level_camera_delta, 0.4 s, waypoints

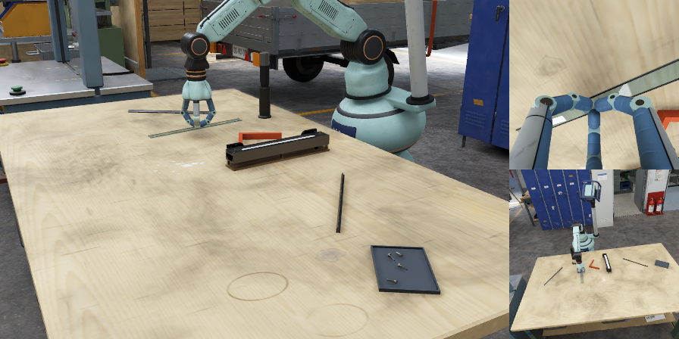R -180 459 1654, 0 100 0, 88 0 -48, 6, tips 0 -11 133, 8 5 132, -11 7 133. Base. Camera 489, 0 34 94, 100 1 0

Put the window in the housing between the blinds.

R616462401500499500494t500503498i499500500m504496497 B500500500
